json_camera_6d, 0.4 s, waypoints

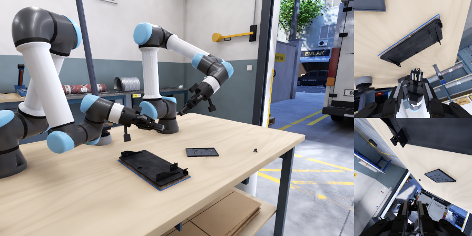R -81 37 826, 93 33 17, -28 31 91, 16. L 33 -33 872, -69 68 -23, 22 -10 -97, 37. Camera 379, 0 -98 -22
{"right": {"position": [-0.081, 0.037, 0.826], "rotation": [-0.249, 0.891, -0.380, -0.277, 0.311, 0.909], "gripper": 0.016}, "left": {"position": [0.033, -0.033, 0.872], "rotation": [0.686, 0.723, 0.080, 0.219, -0.100, -0.971], "gripper": 0.037}}

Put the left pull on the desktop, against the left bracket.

{"right": {"position": [-0.047, 0.021, 0.846], "rotation": [-0.104, 0.983, -0.150, -0.226, 0.123, 0.966], "gripper": 0.000}, "left": {"position": [0.028, -0.029, 0.870], "rotation": [0.685, 0.724, 0.076, 0.220, -0.107, -0.970], "gripper": 0.037}}
